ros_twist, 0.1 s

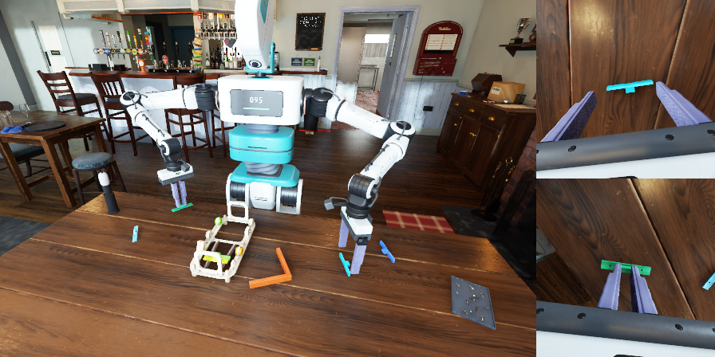R 259 -311 55, 0 1 -100, 78 -63 0, 17. L 437 371 51, 0 0 -100, -97 -25 0, 108. Base. Camera 1105 233 644, -88 -17 -45, -19 98 1

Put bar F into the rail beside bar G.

right_twist: {linear: {x: 0.083, y: 0.094, z: 0.158}, angular: {x: 0.00, y: 0.00, z: -0.70}}
right_gripper: {position: 0.000}
left_twist: {linear: {x: 0.000, y: 0.000, z: 0.000}, angular: {x: 0.00, y: 0.00, z: 0.00}}
left_gripper: {position: 0.108}
cmd_vel: {linear: {x: 0.000, y: 0.000}, angular: {z: 0.00}}
